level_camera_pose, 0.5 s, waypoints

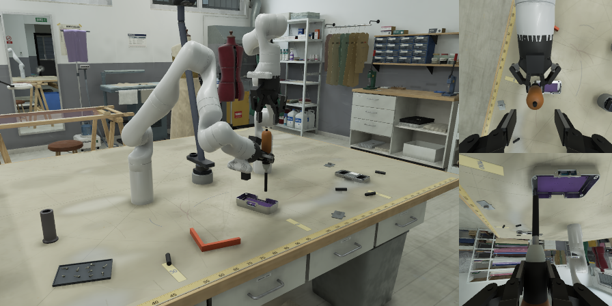R 130 369 1266, 55 42 72, -79 0 61, 30. L 134 222 1272, -1 100 -1, -79 0 61, 58. Camera 599, 0 27 96, 100 0 0
R533592567555542572421500561030 L533556568499600499421500561058

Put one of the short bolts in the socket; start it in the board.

R533592567555542572421500561015 L533577567
